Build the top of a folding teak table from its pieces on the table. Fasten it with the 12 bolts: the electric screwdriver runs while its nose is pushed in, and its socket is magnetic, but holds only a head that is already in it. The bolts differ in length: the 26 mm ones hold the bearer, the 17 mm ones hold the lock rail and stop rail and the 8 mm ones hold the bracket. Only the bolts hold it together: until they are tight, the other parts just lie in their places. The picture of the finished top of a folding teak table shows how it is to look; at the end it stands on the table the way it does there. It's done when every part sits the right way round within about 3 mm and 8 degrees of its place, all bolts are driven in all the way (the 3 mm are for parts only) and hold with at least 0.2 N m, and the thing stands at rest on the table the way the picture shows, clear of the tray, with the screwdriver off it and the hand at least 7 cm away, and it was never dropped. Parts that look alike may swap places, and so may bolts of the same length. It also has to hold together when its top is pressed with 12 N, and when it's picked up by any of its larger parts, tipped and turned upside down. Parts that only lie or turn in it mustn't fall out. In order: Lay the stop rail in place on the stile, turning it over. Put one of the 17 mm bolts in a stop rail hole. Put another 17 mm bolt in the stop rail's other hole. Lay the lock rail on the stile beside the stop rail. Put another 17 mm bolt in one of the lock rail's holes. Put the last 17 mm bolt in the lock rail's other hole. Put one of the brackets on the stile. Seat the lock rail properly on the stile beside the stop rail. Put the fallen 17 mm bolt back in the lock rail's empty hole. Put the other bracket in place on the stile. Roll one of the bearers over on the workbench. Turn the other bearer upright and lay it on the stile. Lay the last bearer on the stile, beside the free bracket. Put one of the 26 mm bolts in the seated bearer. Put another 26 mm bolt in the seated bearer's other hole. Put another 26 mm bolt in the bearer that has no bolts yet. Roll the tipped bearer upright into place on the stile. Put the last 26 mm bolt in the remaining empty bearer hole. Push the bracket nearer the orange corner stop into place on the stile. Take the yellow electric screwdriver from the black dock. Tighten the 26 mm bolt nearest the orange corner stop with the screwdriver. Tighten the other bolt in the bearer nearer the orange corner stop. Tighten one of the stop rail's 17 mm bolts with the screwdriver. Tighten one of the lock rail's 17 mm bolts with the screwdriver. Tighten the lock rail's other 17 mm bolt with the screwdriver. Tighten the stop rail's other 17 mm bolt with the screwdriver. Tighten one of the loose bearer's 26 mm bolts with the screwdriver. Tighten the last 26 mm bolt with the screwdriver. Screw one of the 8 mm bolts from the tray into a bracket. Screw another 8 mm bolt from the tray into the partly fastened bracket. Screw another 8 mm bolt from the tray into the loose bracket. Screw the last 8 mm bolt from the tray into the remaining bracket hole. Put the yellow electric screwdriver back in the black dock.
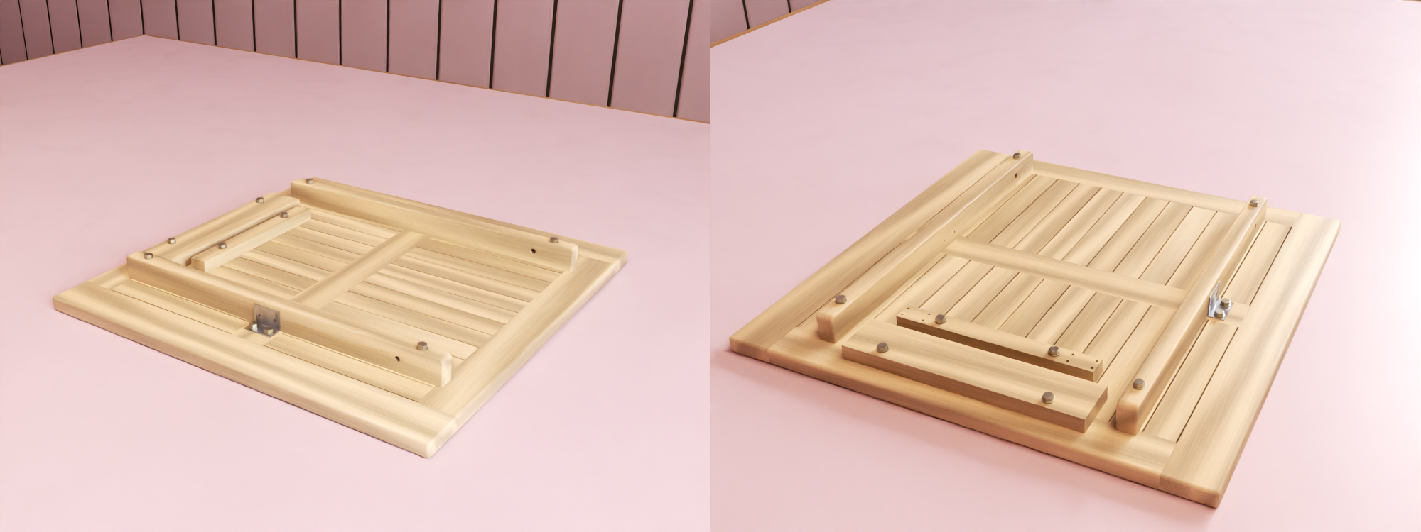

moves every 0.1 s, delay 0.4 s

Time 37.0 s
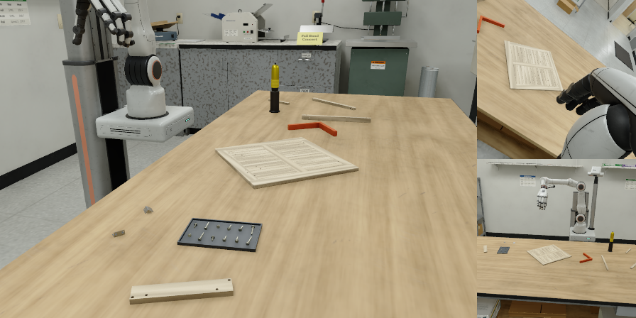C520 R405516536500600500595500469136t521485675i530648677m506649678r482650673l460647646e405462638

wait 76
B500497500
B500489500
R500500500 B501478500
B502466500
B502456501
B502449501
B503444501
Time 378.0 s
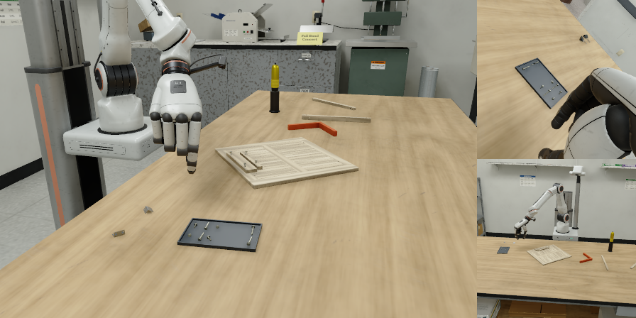C520 R469579463500600500513500401019t521538677i522595678m509561606r486558593l470556585e409466571

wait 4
Rt500498500i500504500
Rt500486502i499517502
Rt500468502i499530502
Rt500460500i499538500
Rt501462497i501529498
Ri501518497
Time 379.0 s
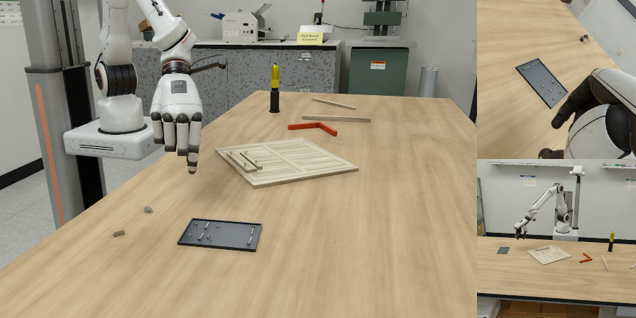C520 R469579463500600500513500401021t521537677i522597678m509561606r486558593l470556585e409466571

Rt500488498i501513497
Rt499496499
hold
Rt500499500
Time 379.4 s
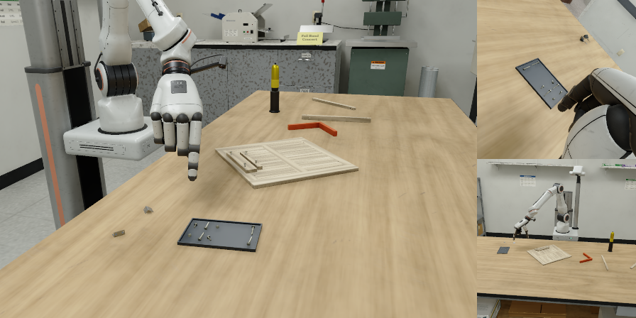C520 R469579463500600500513500401087t522492677i521638679m509561606r486558593l470556585e409466571

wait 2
R499498501t500505502i500490502
R496495504501500500500t500511502i500484502
R491491508502499500500t500513501i500484501
R486485512503498500500t500512500i500488500
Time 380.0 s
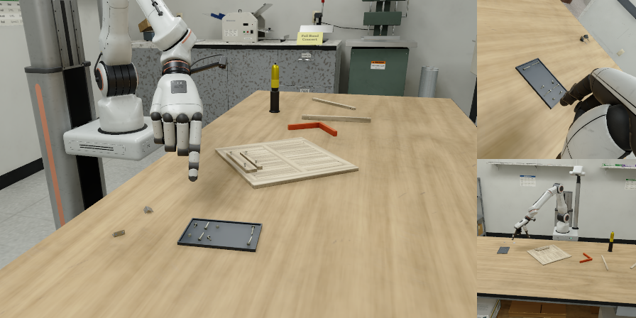C520 R469579463500600500513500401100t521484675i522648676m509561606r486558593l470556585e409466571

R480480516505497500500t500510500i500489500
R474477519507495500500t500511500i500488500
R471478520509494499500t500511500i500488500
R469482517509492497500t500510500i500488496
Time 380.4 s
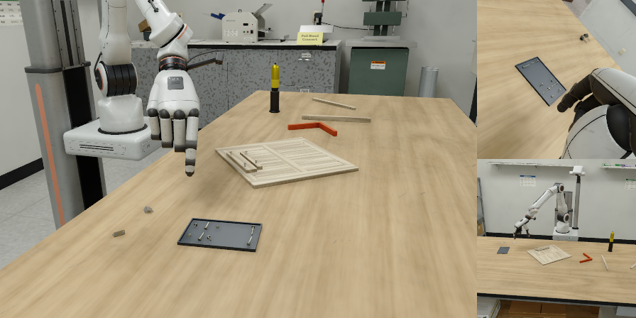C520 R467576465500600502514502401079t522497677i522631678m509561606r486558593l470556585e408465573

R471491510508491495500t500510500i500488488
R475501499506490493500t500509499i501488481
R479511487504490492500t500509495i502490483
R483520476500492492500t500509488i502490490
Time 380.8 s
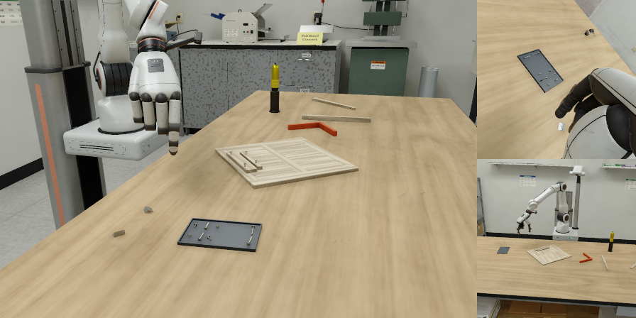C520 R456567474501599511522511403058t522510677i522617678m509561606r486558593l470556585e400463583

R487526470497495492500t501510483i502491497
R490529468496497494500t500506487i500497499
R492531467495498495500t501508489i500497500
R494530467494499496500t502511494
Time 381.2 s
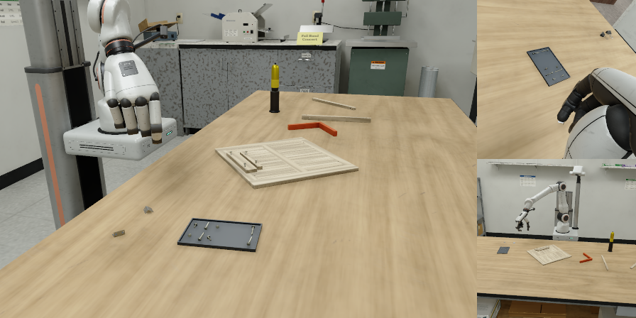C520 R446569472509598519538514408038t522522674i523600658m509561606r486558593l470556585e398463582

R495530468493500497500t501508497i500500501
R496527472494500497500t499498501i500498499m500500499r500500499l500500499
R497522478495500498500t500500498i501494498m500500496r500500496l500500497
R498515485t500503497i501492497m500499495l501500496
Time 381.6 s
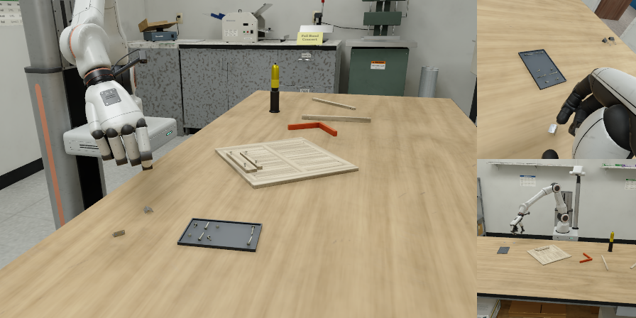C520 R442582458517598514544506410024t523532657i524594656m509561606r486558593l470556585e399466567

R499508490497501499500t501505497m500500495r500500496l501501496
R499503496t500500501i499504502m500500499r499500500l500500499
Rt501501501m500500503r500500503l499499503
Rt501501501i499505502m500500503r500500503l500499503
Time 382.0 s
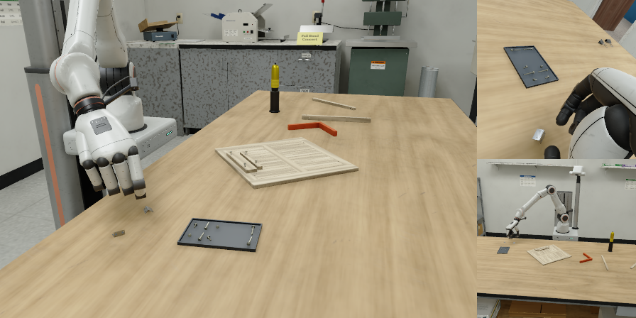C520 R441593446520598508545499411018t523536655i525590655m509561603r486558591l470556583e399472553

R501499501m500500503r500500503l500500503
Rm500501503r500500502
hold
Rl500500501
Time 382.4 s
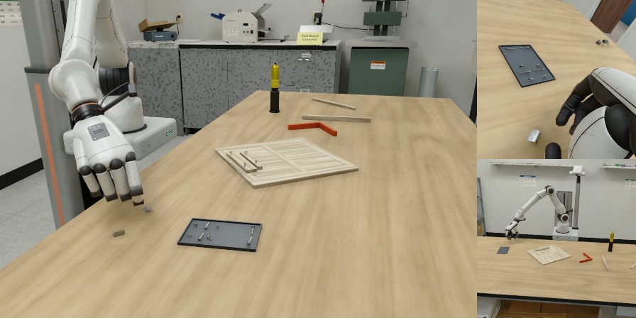C520 R440595444520598507545497411016t524539654i524591656m509561601r486557590l470556581e399473550

hold
hold
hold
hold
hold
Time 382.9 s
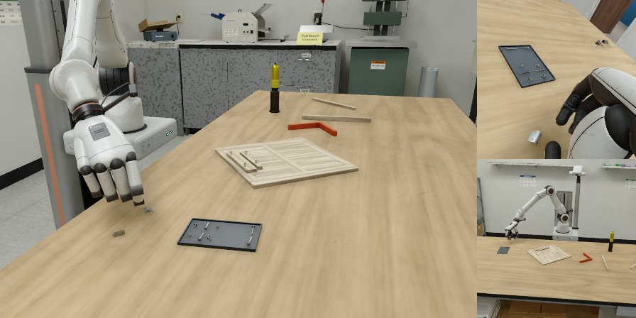C520 R441595444520598506544496410015t525541654i524593657m509562606r486557594l470555585e399473550

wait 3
R501500502
R506503504500502500500
R510506506500504500500
R511508507500504501500
R509508506500504501500
R505508504
R501508501
R500508501
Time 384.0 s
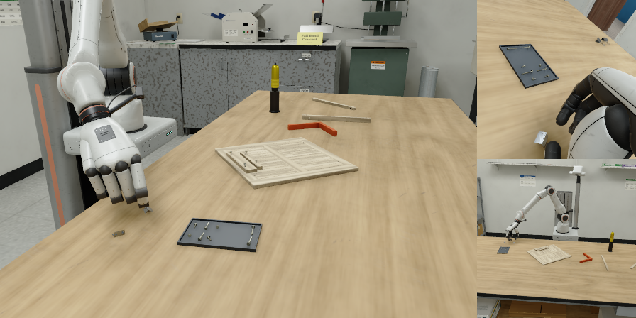C520 R444597445521598506541497409015t525541654i524593657m509562606r486557594l470555585e400473551

R500506501
R500503501
hold
hold
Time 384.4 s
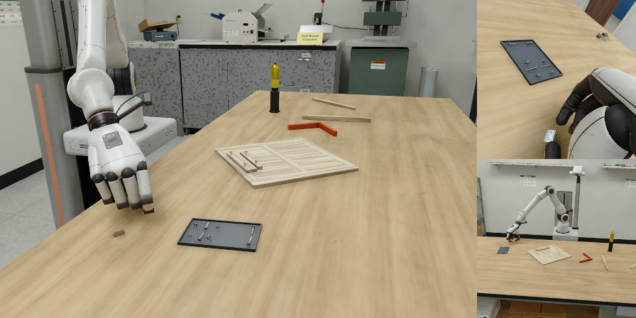C520 R445601446520598505538497408015t525541654i524593657m509562606r486557594l470555585e402474550

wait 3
R500500501
R500501501
R500502501
R500502501
R500502501
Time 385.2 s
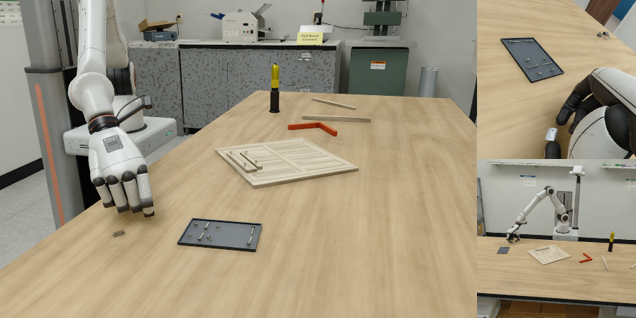C520 R445602446520598505538497408015t525541654i524593657m509562606r486557594l470555585e402474549

R500499501
hold
hold
hold
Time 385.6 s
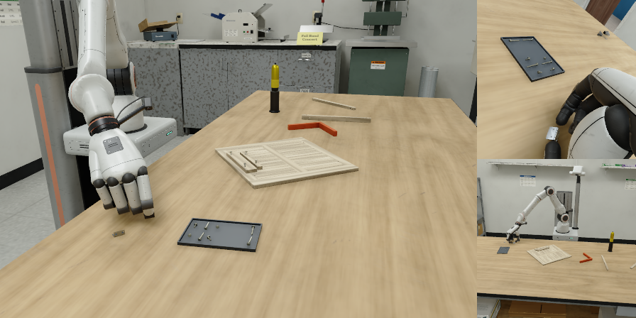C520 R445603446520598505538497408015t525541654i524593657m509562606r486557594l470555585e402475549

hold
Rt499500501
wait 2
R500499500
Rt500503500i501496500
Rt500505500i501495500
Ri500495500
Ri500495500
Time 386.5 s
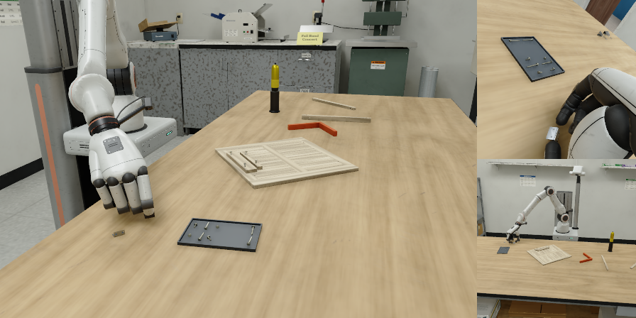C520 R446603446520598505538497408015t524541655i524593657m509562606r486557594l470555585e402475549

Rt500502500i500495500
Rt500502500i501495500
Rt500499500i500499500
Rt500500499i500498498m500500499r500500499l500500499
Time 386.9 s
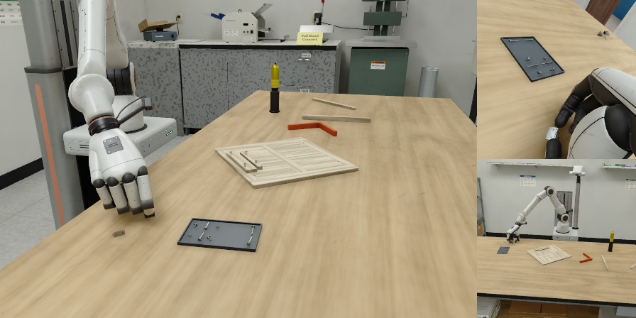C520 R445603446520598505538497408009t524545655i525588657m509562606r486557594l470555585e402475549

Rt500501499i500497498m500500495r500500496l500500496
Rt501503499i501496499l501500496
Rm500500495r500500496l501501496
Rt500503499m500500495r500500496l501501496
Rt500503499r500500496
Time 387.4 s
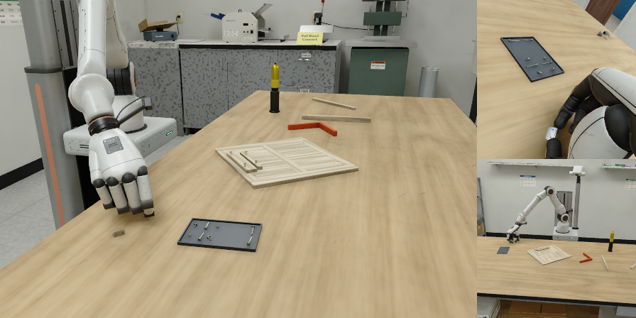C520 R445603446520598505538497408007t524545655i525585657m509562605r486557594l470555585e402475549

Rm500500496r500501496l500501497
Rm500501497
Rr499502498
hold
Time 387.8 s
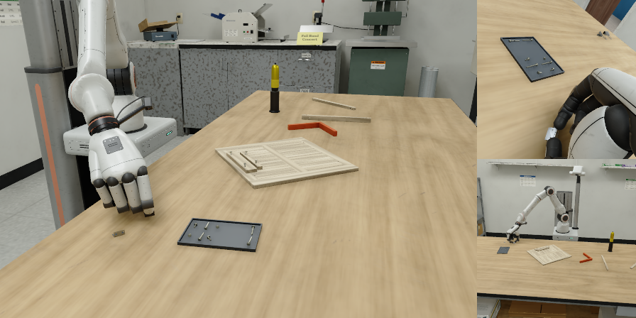C520 R445603446520598505538497408005t525546654i526583657m509562599r486557588l471556579e402475549

hold
hold
R501499501
R501496502500501499500
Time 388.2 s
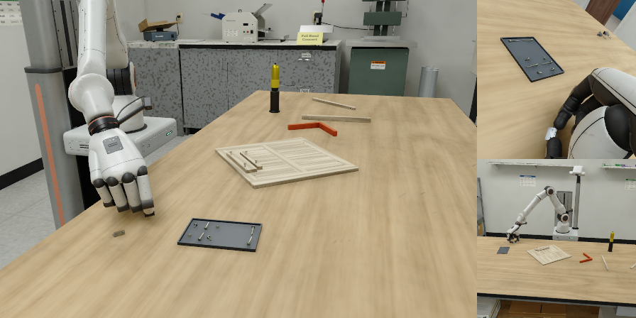C520 R445603446520598505538497408005t524546654i526583657m509563594r486559584l470557576e402475549

R502493502501502498500
R502492502503504497500t501503499i500497499
R504491502504506495500
R506491503506509492500
R508492504507511491500
R508494505508511490500
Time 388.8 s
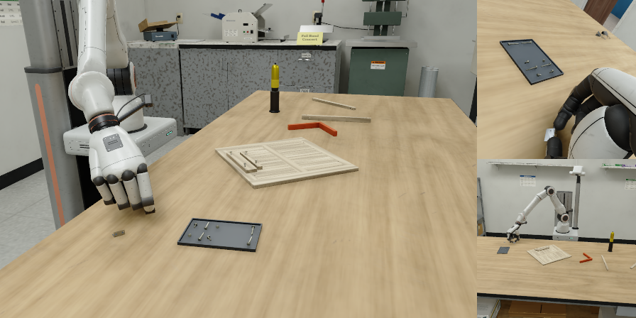C520 R446601447522597506536498407004t524547654i526583657m509563594r486559584l470557576e402474550

R508495505508512489500
R507495504508512489500
R507495503508512490500
R507495502509512490500
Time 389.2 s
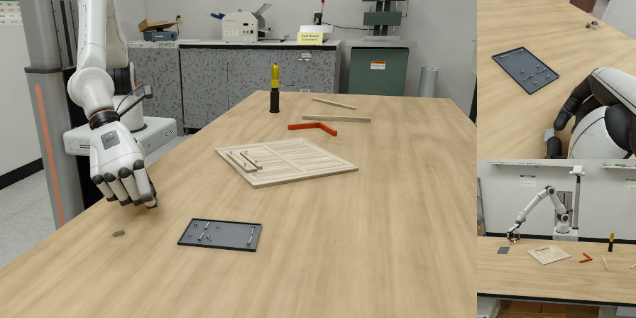C520 R450598448535593511522503403004t525547654i525582657m509563594r486559584l470557576e402473551

R507495503509512490500
R507495503509512490500
R506495502508512489500
R505495501508512490500
